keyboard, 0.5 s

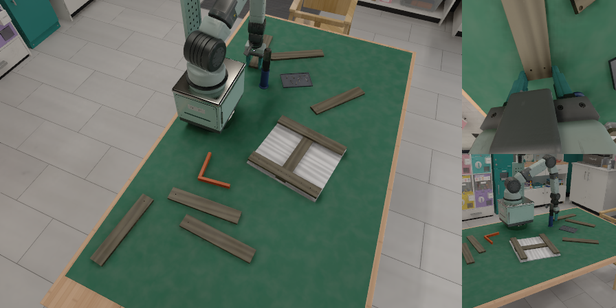R 119 1084 1286, 0 100 1, 94 0 -34, 51. Camera 1108, 0 83 56, 100 0 0

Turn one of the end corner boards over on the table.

> f6 x10
